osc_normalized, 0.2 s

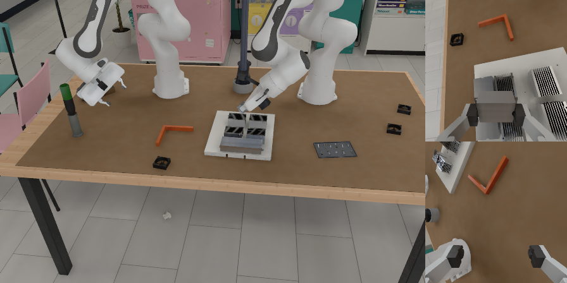R 397 -503 165, 1 67 -74, 53 -63 -57, 80. L 467 39 182, 0 -72 -69, -97 18 -18, 41. Camera 1746 107 939, -80 -12 -59, -13 99 -3

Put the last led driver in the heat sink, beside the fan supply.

[-0.148, -0.215, -0.041, -0.103, 0.126, -0.147, -1.00, -0.030, -0.002, -0.039, 0.106, -0.126, -0.134, 0.19]
